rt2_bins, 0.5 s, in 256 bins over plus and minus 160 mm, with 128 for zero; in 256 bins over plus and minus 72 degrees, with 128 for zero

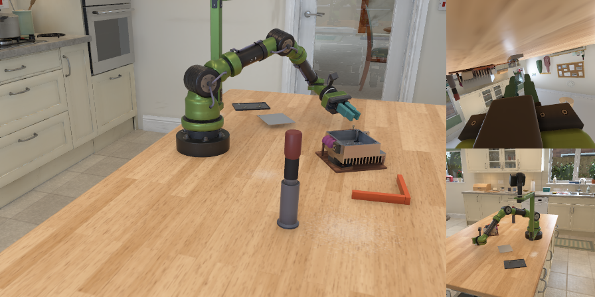R 440 325 57, 70 -64 -32, 68 74 2, 17. Camera 464 -1164 485, -30 88 -36, 95 32 0

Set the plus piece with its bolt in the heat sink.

0 124 114 133 160 138 96 72
